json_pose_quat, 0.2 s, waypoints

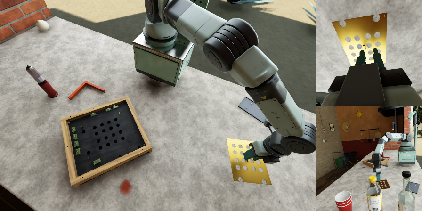R 284 547 57, 1 0 -100, 41 -91 0, 26. Camera 604 231 644, -51 -19 -84, -44 89 6
{"arm": {"position": [0.284, 0.547, 0.057], "rotation": [0.001, -0.978, -0.208, -0.004], "gripper": 0.026}}

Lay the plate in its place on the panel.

{"arm": {"position": [0.280, 0.562, 0.043], "rotation": [0.004, -0.982, -0.190, -0.002]}}
